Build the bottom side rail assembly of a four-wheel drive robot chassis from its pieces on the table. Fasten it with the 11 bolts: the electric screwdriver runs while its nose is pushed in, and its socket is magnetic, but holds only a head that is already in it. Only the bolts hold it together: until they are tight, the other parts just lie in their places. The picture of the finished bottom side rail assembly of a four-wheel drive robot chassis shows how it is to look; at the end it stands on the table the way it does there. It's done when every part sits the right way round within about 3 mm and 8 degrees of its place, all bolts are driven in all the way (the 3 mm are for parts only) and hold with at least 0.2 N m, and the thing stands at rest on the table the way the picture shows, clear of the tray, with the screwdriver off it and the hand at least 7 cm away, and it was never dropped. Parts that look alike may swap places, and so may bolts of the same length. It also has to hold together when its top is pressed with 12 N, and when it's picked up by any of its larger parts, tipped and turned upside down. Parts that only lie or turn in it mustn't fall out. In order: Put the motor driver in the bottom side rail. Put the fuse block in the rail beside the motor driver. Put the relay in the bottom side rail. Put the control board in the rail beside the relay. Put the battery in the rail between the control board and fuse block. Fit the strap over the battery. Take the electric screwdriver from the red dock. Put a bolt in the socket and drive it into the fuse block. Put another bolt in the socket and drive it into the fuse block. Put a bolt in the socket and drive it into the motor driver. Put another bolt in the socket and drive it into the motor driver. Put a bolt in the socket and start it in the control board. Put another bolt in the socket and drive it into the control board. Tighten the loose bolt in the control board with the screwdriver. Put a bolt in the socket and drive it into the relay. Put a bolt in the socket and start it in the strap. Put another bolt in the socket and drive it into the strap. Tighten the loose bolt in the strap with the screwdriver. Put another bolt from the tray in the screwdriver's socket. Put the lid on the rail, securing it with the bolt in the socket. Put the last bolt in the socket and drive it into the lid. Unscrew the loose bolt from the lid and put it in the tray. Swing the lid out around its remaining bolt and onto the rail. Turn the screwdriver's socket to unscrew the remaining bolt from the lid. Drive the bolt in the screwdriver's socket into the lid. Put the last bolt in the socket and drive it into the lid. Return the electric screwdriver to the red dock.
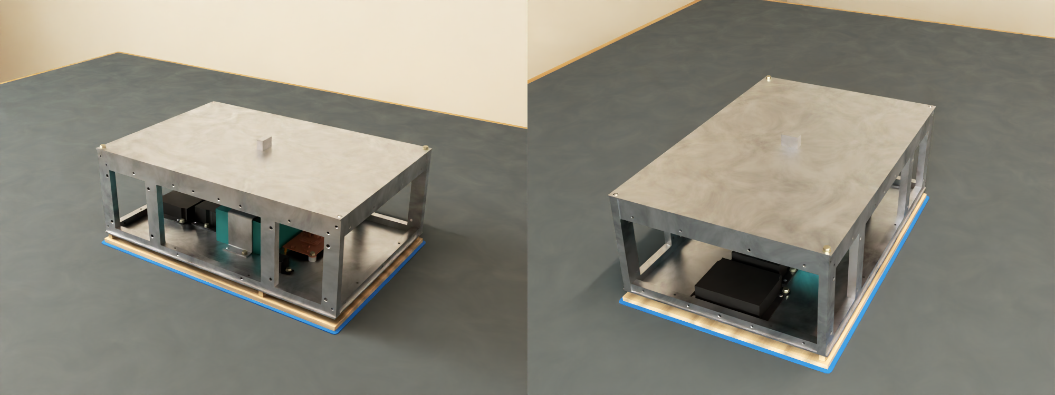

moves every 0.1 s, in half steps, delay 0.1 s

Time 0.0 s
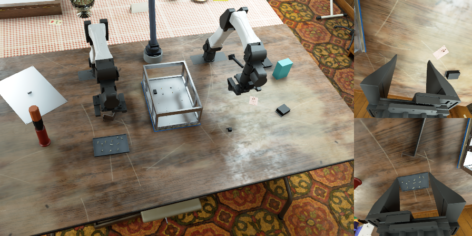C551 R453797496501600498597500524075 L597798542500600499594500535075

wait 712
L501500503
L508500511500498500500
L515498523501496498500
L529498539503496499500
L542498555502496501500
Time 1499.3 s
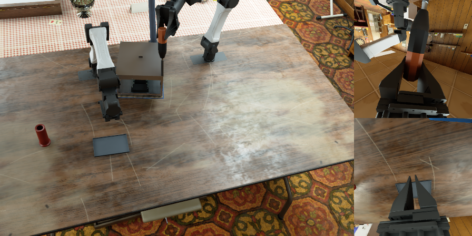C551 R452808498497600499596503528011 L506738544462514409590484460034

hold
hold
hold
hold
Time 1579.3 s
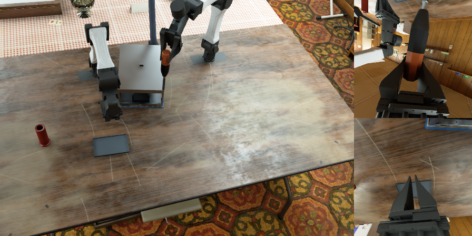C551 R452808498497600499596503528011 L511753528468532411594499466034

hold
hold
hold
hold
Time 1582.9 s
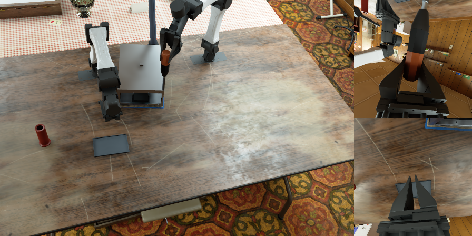C551 R452808498497600499596503528011 L511753527468532411594499466034

hold
hold
hold
hold
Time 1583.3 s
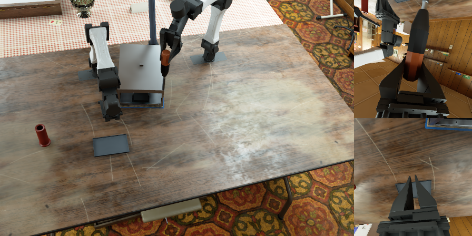C551 R452808498497600499596503528011 L511753527468532411594499466034

hold
hold
hold
hold
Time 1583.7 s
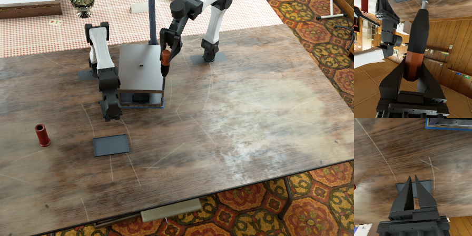C551 R452808498497600499596503528011 L511753527468532411594499466034

hold
hold
hold
hold
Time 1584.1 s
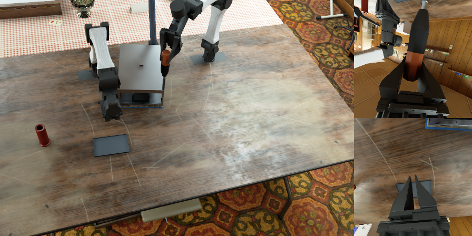C551 R452808498497600499596503528011 L511753527468532411594499466034

hold
hold
hold
hold
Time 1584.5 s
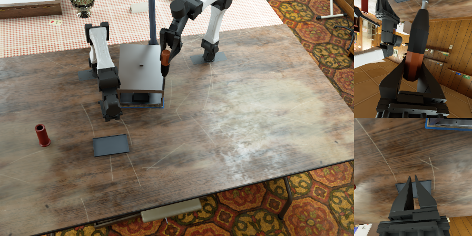C551 R452808498497600499596503528011 L511753527468532411594499466034

hold
hold
hold
hold
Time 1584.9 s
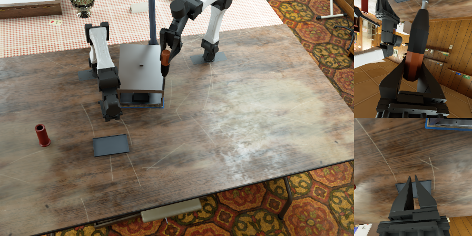C551 R452808498497600499596503528011 L511753527468532411594499466034

hold
hold
hold
hold
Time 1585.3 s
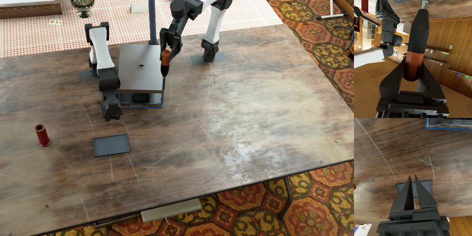C551 R452808498497600499596503528011 L511753527468532411594499466034

hold
hold
hold
hold
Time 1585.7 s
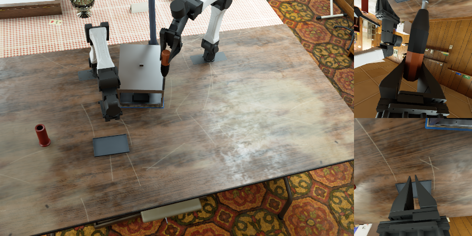C551 R452808498497600499596503528011 L511753527468532411594499466034

hold
hold
hold
hold
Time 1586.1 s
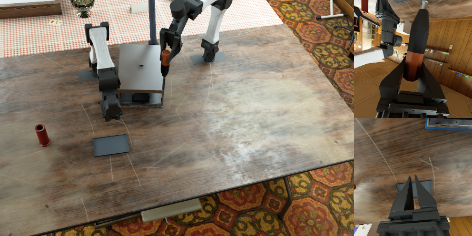C551 R452808498497600499596503528011 L511753527468532411594499466034

hold
hold
hold
hold
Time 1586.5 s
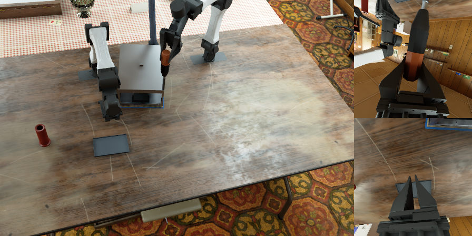C551 R452808498497600499596503528011 L511753527468532411594499466034

hold
hold
hold
hold
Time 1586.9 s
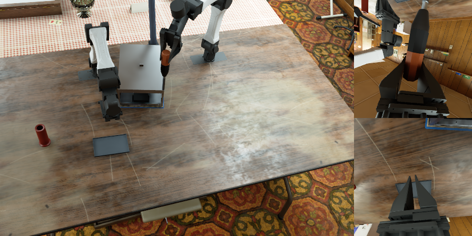C551 R452808498497600499596503528011 L511753527468532411594499466034

hold
hold
hold
hold
